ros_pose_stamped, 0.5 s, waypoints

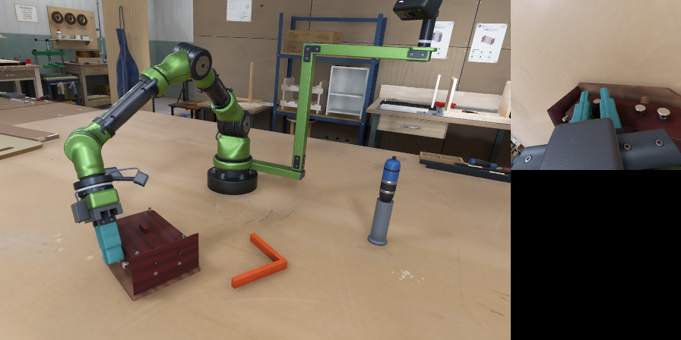R 546 47 60, 18 43 -88, -34 -81 -47, 16. Camera 928 512 450, -85 -39 -35, -44 90 5
pose: {position: {x: 0.5462, y: 0.0467, z: 0.0598}, orientation: {x: -0.951, y: 0.190, z: -0.049, w: 0.237}}
gripper: {position: 0.0162}

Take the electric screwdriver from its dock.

pose: {position: {x: 0.5445, y: 0.0433, z: 0.0663}, orientation: {x: -0.951, y: 0.190, z: -0.049, w: 0.238}}
gripper: {position: 0.0170}
